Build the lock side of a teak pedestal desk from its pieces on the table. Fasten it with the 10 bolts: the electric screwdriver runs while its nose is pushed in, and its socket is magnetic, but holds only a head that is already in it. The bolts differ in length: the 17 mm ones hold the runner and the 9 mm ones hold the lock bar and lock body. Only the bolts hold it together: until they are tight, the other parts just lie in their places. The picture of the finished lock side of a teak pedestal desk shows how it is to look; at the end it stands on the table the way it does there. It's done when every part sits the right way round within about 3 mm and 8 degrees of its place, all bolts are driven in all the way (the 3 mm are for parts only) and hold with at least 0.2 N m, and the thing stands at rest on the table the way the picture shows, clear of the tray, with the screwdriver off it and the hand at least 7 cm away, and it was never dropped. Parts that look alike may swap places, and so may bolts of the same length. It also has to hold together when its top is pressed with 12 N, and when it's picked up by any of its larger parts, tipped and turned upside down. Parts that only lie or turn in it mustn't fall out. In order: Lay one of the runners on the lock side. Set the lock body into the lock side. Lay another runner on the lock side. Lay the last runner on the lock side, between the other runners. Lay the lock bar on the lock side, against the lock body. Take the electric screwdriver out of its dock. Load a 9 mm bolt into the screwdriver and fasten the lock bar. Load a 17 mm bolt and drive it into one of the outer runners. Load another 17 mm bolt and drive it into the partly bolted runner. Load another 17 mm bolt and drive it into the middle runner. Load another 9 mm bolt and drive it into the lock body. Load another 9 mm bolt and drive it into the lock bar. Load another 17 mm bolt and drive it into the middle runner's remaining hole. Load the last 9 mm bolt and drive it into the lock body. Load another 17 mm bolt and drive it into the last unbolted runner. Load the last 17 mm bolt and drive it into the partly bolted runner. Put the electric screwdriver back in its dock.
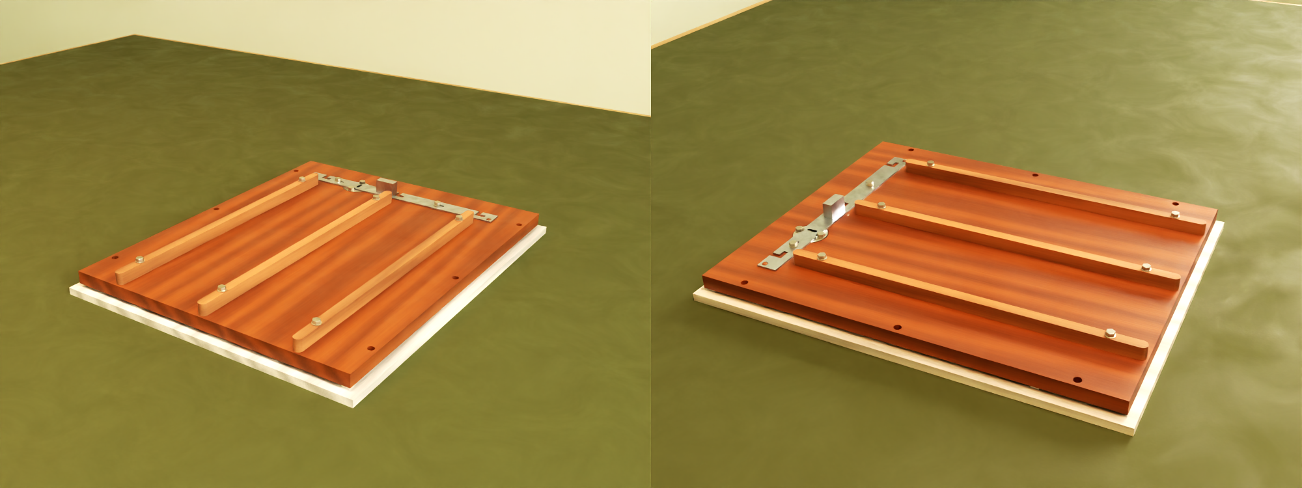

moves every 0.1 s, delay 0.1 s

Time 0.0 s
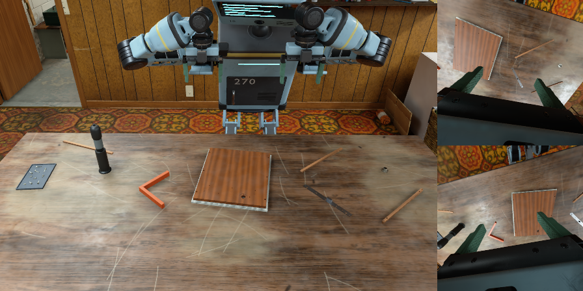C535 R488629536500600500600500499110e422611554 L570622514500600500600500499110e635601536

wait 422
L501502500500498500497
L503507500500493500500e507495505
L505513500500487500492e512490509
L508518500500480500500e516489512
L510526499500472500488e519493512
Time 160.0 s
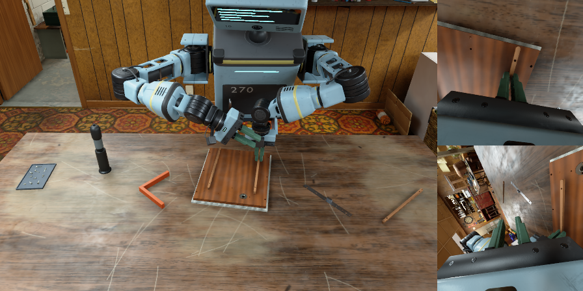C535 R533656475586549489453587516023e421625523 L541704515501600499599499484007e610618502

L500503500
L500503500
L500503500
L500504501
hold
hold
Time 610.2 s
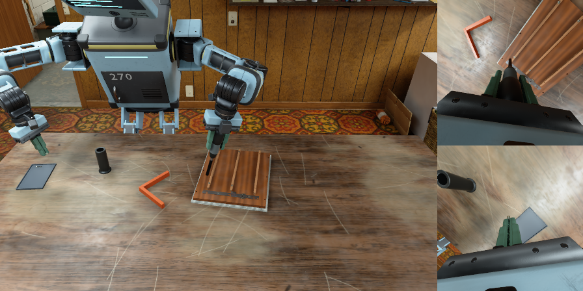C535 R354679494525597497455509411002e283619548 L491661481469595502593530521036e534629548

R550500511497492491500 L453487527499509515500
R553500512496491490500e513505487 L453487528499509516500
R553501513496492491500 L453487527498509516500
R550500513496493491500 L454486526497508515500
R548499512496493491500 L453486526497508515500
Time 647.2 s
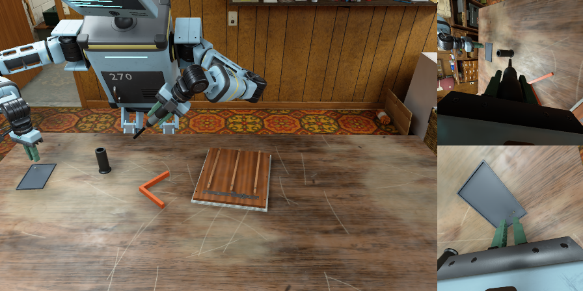C535 R324698509501600500417501556011e272628564 L445652505430571507571570494036e533643551

R500499501500543500500
R500501500500539500500
R500503500501531500500
R500504500500522500500
R500505501500513500503
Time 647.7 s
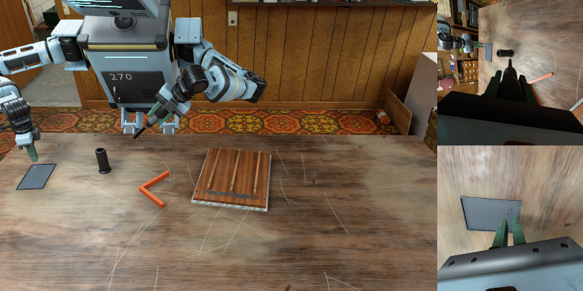C535 R324699509501600500476500597011e272628564 L445652505430571507571570494036e533643551

R500505501500506500500
R501503500500502500496
hold
R500501500
hold
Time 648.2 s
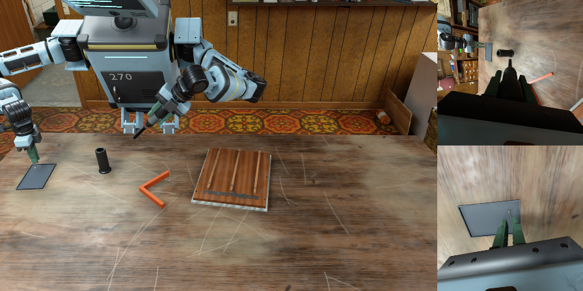C535 R325700509501600500482500598011e272629564 L445652505430571507571570494036e533643551

hold
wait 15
R500501500
R500503500
R500505500
R500506500
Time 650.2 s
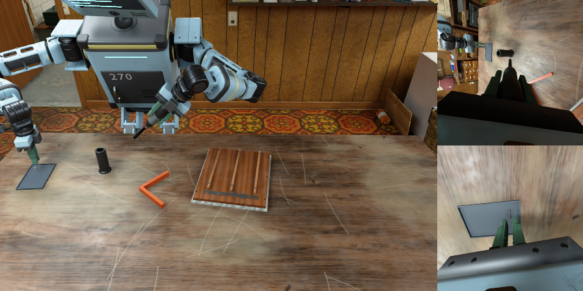C535 R325701509501600500482500598011e273629564 L445652505430571507571570494036e533643551

R500506500
R500506500
R500506500
R500505500
R500505500
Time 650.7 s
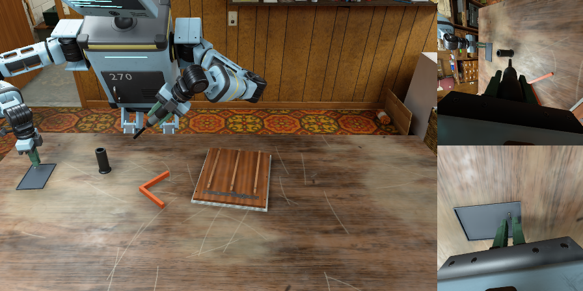C535 R325705509501600500482500598011e273631563 L445652505430571507571570494036e533643551

R500506500
R500506500
R500506500
R500506500
R500505500e501498498
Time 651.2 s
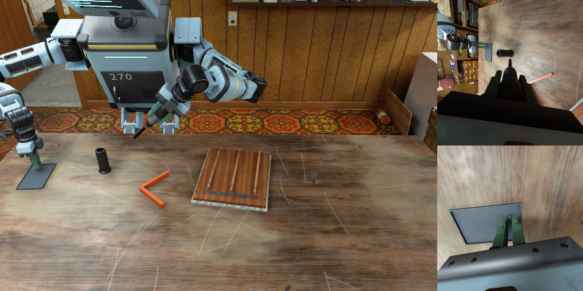C535 R325708509501600500482500598011e273632563 L445652505430571507571570494036e533643551

R499504500
R499503500
hold
hold
hold
hold
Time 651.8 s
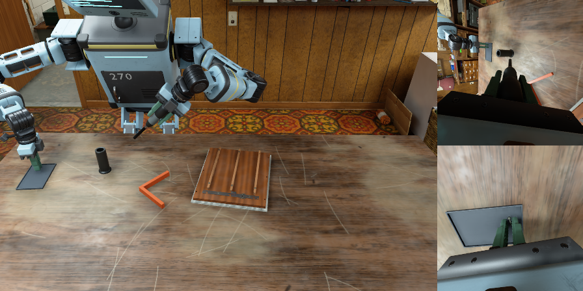C535 R324709509500600500482500598010e274631563 L445652505430571507571570494036e533643552

hold
hold
hold
hold
hold
hold
hold
hold
R500501501
R501501501
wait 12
R500501501500501500490
hold
hold
hold
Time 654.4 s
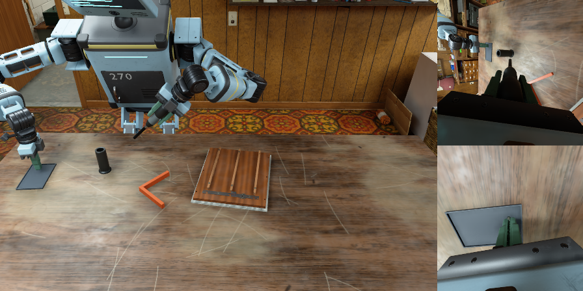C535 R325709509500600500482500598002e274631563 L445652505430571507571570494036e533643552

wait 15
R500500500
R500499500
R500496500
R501491500500498499500
R503486500500496499500
